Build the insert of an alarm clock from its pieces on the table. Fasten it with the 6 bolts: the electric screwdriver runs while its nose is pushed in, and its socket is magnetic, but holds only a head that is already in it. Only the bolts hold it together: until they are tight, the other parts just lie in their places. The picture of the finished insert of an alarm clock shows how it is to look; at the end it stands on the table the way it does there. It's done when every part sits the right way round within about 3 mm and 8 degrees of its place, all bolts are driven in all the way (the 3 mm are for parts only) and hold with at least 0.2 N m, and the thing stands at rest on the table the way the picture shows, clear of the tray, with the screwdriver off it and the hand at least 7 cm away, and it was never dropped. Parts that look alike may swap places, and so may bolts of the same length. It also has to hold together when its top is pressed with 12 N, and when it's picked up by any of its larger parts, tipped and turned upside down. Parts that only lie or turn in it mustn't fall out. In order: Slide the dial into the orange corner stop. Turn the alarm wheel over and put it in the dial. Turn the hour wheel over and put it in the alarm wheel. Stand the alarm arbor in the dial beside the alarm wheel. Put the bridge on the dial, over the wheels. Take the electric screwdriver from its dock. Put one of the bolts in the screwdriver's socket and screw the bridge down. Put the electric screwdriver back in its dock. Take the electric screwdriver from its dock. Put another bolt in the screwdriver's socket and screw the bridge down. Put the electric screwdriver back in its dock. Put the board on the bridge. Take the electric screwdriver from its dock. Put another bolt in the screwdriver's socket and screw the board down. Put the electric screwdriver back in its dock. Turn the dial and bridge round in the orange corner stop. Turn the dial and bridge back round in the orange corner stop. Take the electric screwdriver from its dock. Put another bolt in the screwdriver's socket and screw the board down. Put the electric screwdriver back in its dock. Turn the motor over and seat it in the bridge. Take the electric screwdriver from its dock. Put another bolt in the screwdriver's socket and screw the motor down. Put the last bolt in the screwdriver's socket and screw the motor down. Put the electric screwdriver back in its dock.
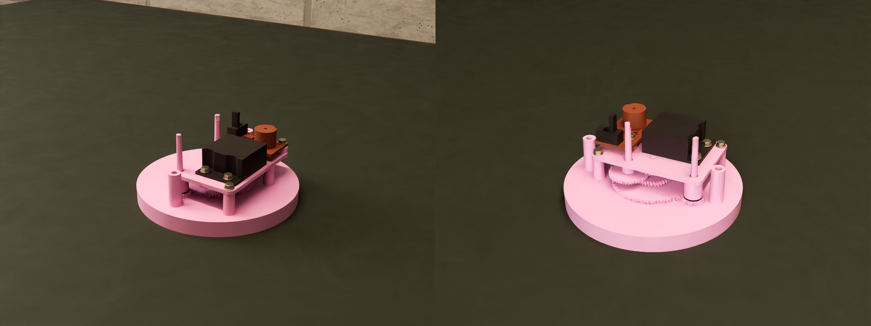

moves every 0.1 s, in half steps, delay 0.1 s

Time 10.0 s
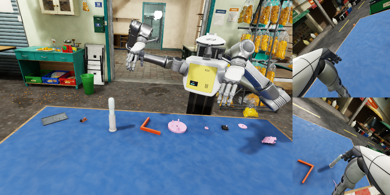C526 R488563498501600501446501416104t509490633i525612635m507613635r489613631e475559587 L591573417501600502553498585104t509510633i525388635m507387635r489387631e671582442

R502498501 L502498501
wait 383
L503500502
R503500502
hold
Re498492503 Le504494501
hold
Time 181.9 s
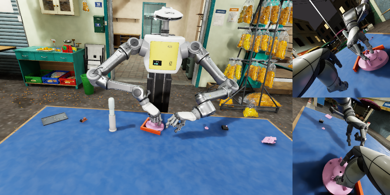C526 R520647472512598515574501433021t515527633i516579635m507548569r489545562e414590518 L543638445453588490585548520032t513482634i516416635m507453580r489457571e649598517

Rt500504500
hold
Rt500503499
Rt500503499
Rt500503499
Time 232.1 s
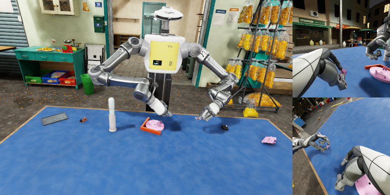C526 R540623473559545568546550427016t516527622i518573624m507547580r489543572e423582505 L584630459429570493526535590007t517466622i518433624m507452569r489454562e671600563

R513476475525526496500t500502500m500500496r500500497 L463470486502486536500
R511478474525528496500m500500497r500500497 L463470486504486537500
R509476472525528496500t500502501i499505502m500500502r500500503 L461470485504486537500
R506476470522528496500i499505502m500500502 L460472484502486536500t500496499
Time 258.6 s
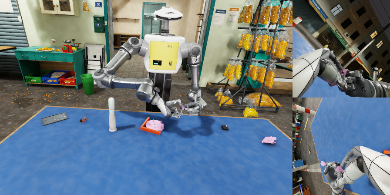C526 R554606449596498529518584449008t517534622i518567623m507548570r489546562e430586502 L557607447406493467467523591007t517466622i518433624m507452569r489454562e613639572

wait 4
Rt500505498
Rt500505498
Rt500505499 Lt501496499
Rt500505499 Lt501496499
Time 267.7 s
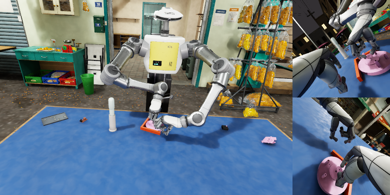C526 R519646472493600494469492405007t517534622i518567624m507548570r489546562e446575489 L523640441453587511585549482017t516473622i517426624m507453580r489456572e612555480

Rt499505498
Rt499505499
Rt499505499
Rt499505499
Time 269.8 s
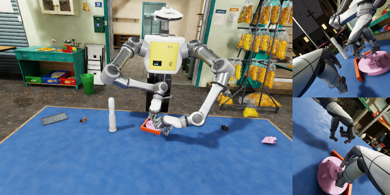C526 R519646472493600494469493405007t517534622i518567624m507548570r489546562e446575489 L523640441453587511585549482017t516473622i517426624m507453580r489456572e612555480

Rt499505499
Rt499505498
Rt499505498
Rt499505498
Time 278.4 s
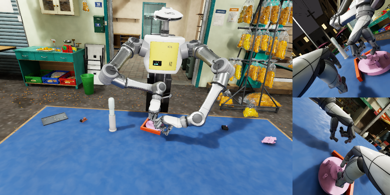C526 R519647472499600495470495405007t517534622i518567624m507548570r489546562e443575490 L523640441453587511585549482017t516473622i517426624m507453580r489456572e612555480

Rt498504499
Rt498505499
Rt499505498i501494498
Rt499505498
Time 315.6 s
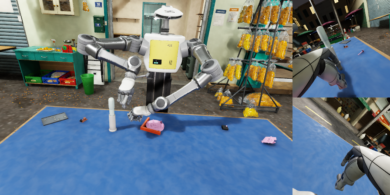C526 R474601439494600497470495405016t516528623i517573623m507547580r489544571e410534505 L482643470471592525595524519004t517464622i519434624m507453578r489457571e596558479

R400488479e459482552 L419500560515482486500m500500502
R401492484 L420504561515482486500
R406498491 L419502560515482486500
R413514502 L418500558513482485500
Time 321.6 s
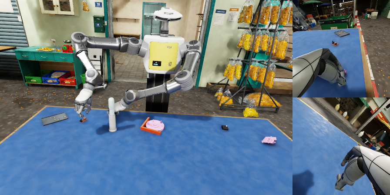C526 R415624449493600497469495405016t516528623i517573623m507547580r489544571e385536543 L445654498483589541589496546000t518457623i519442624m507453580r489456571e562579490

Lt500496499m500500497r500500497
Lt500496499m500500497r500500497
Lt500496499i500503499m500500497r500500497
Lm500500497r500499497
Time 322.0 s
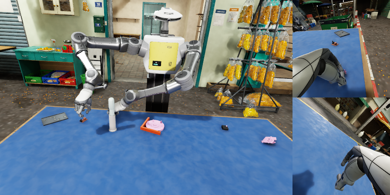C526 R415624449493600497469495405016t516528623i517573623m507547580r489544571e385536543 L445654498483589541589496546000t518457622i520444623m507453575r489456567e562579490

Lm500499498
Lr500499499
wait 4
Lt500495498
Lt500495498
Lt500496498
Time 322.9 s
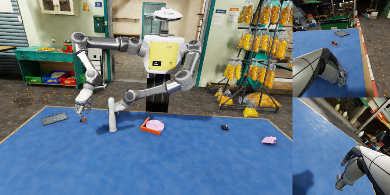C526 R415624449493600497469495405016t516528623i517573623m507547580r489544571e385536543 L445654498483589541589496546000t518457622i520444624m507452572r489455564e562579490

Lt500496498
Lt500496498
hold
hold
Lt500495498
Lt500495498
Lt500496498
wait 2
Lt500495498i500502499
Lt500495498
Lt500495498
Lt500495499
Lt500495499
Lt500496499
Lt500496498
Lt500496498
Lt500496498
Lt500496498
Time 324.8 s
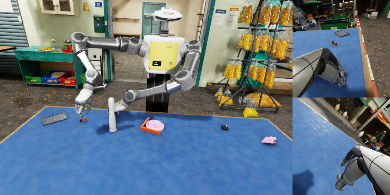C526 R415624449493600497469495405016t516528623i517573623m507547580r489544571e385536543 L445654498483589541589496546000t518457622i520444623m507452572r489455564e562579490

Lt500496498
Lt500496498
Li500502500
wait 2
Lt500495498
Lt500495498
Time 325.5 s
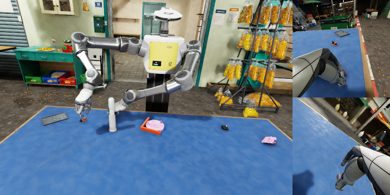C526 R415624449493600497469495405016t516528623i517573623m507547580r489544571e385536543 L445654498483589541589496546000t518457622i520444624m507452572r489455564e562579490

Rt500502499i500499500 Lt500495498
R510488500500496500500t501505500i501496501 L502496501t500495498
R519476497499490502500t501505500i501495500 L502492501t500495498
R536458494498484503500t501505500i501495500 L507484500497500500500t500495498
R555440492499476504500i500497499 L512476496494502501500t500496498
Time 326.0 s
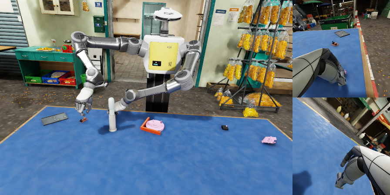C526 R418621448492600496474494404009t517533622i518569624m507547580r489544571e385535543 L445653498483589541589496546000t519456622i519443624m507452572r489455564e562578489

R565426491499472504500t500505498i500495498m500500497r500500497 L522472489487504501500t500496498i501503498
R567420491499468504500t500501500i500499500m500500501r500499500 L534470480477508501500t500496498
R564418489499468504500m500500501r500500501 L542468475472512502500t500496498
R565418484499468504500 L545468470466512503500t499496499
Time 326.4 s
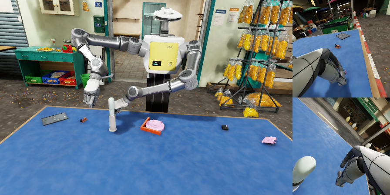C526 R431605445490599493496493400004t517536622i519566623m507547579r489543570e386529542 L451647494483594530591503542000t519456622i520443624m507452572r489455564e568576487

R566426485498466506500e515470479 L546472469464514502500t499497499e543482484
R571436489498466506500t500499500 L549476468464514502500t499497499
R574452496498466503500 L548478470466514503500t499497499
R573470500499464504500 L547478472466514503500t499497499
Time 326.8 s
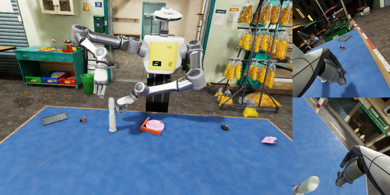C526 R446590442488599489521492403006t517535622i519567624m507547580r489544572e389523538 L461641486483598506594514531000t519456622i520443624m507452572r489455564e578573483

R574478503498464506500 L547476472466514503500t499497498e547488492
R575480501498464506500 L548476470464512502500t499497498
R578482503499464504500 L549474468464512502500t499497498
R580484507498464503500e522490464 L548474470466514503500t499496499
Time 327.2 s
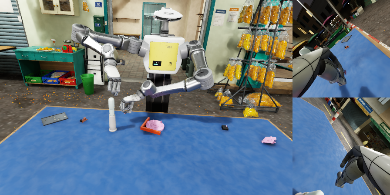C526 R461586441487598484547492412006t517535622i519567624m507547580r489544572e392521532 L470636478481596481596522516000t519456621i520443624m507452572r489455564e589572482

R579484509497464505500 L549474471466514503500t499496499
R576484509498464506500 L549476471464514502500t499496499
R574494510499464504500 L549478468463514504500t499497499e554498506
R572508509499464504500 L550480464465514505500t499497499
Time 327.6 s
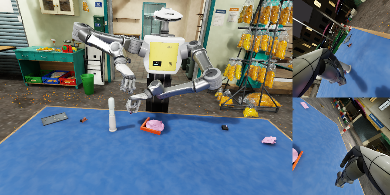C526 R478583443488597479570493429006t517535622i519567624m507547580r489544572e397519525 L481630471476588459596527500000t519456622i520443624m507452572r489455564e602571482

R568526511499462504500 L550480464466514503500t499497499
R565542516498462506500 L550478464464512502500t499497499
R561552521497464505500 L548478466464512502500t499497498
R562558524498464503500 L547480467465514505500t499497498
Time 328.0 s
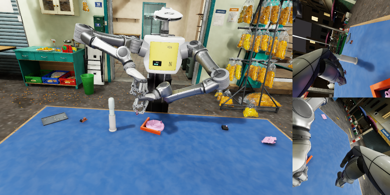C526 R493590445490596475587496451006t517535622i519567624m507547580r489544572e402520516 L491625462469573440595526483000t519456622i520443624m507452572r489455564e614572484

R562558524499466504500 L547480467465514505500t499497499
R559552520499468504500 L548478466466512503500t499497499
R546540518499474504500 L547476467466512503500t499497499
R532526513499484502500e524506476 L544478472471512504500t499497499
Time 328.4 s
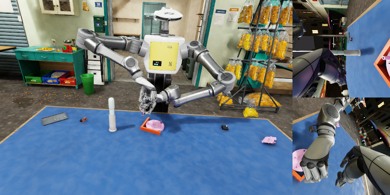C526 R506602449493596472597499474006t517535622i519567624m507547580r489544572e409527507 L501619454461555426592522467000t519456622i520443624m507452572r489455564e627578490

R516512509499492502500 L534484480479508502500t499497499
L519490487487504501500t499497499
L507494493t499497499
R499498502 L501496498497500500500t499497499
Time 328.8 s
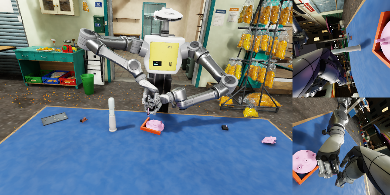C526 R509605450494596472598500479006t517535622i519567624m507547580r489544572e412527504 L507616450456544422590517460000t519456622i520443624m507452572r489455564e635585497

Lt499497499
Lt499497499
Lt499497499
Lt499497499i500504498
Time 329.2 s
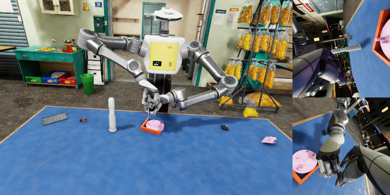C526 R509605450494596472598500479006t517535622i519567624m507547580r489544572e412527504 L507616450456543421590517460000t519456622i520443624m507452572r489455564e635585498

Lt499497499
Lt499497499
Lt500497499
Lt500497499
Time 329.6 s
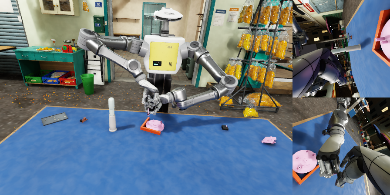C526 R508605450494596472598500479006t517535622i519567624m507547580r489544572e412527504 L507616450456543421590517460000t519456622i519443624m507452572r489455564e635585498

Lt500497499
Rt500500501 Lt500497499
Lt500497499
Lt500497499
Lt500497499
Lt500497499
Lt500496499
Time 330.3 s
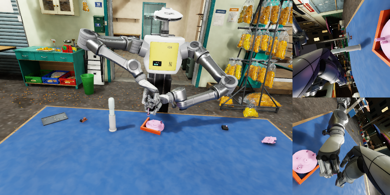C526 R508605450494596472598500479006t517534623i519567624m507547580r489544572e412527504 L507616450456543421590517460000t519456622i519443624m507452572r489455564e635585498

Rt500500499 Lt500496499
Lt500497498
Lt499497498
Lt499497498
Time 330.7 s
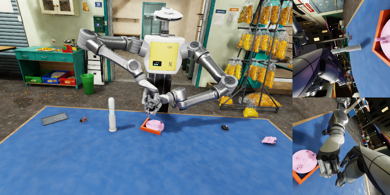C526 R508605450494596472598500479006t517535622i519567624m507547580r489544572e412527504 L507616450456543421590517460000t519456622i519443624m507452572r489455564e635585498

Lt499496499
Lt499496499
Lt499496499
Lt499497498
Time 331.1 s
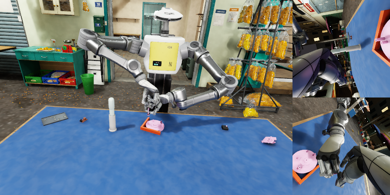C526 R508605450494596472598500479006t517534622i519567624m507547580r489544572e412527504 L507616450456543421590517460000t519456622i519443624m507452572r489455564e635585498

Lt499497498
Lt499497498
Lt499496499
Lt499496499
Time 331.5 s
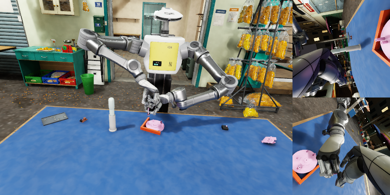C526 R508605450494596472598500479006t517534622i519567624m507547580r489544572e412527504 L507616450456543421590517460000t519456622i520444624m507452572r489455564e635585498

Lt499496499
Lt499496499
Lt499497499
Lt499497498
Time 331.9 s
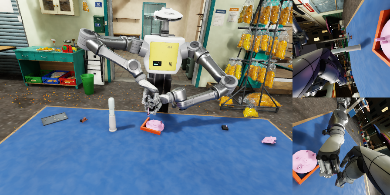C526 R508605450494596472598500479006t517534622i519567624m507547580r489544572e412527504 L507616450456543421590517460000t519456622i519443624m507452572r489455564e635585498

Lt499497498
Lt499497498
Rt500501501 Lt499496499
Lt499496499
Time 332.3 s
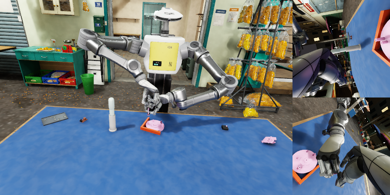C526 R508605450494596472598500479006t517534622i519567624m507547580r489544572e412527504 L507616450456543421590517460000t519456622i520444624m507452572r489455564e635585498

Lt499496499
Lt499496499
Lt499497499
Lt499497498
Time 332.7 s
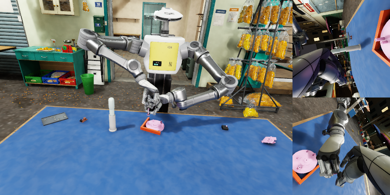C526 R508605450494596472598500479006t517535623i519567624m507547580r489544572e412527504 L507616450456543421590517460000t519456622i519443624m507452572r489455564e635585498

Rt500500499 Lt499497498
Lt499497498
Lt499496499
Lt499496499
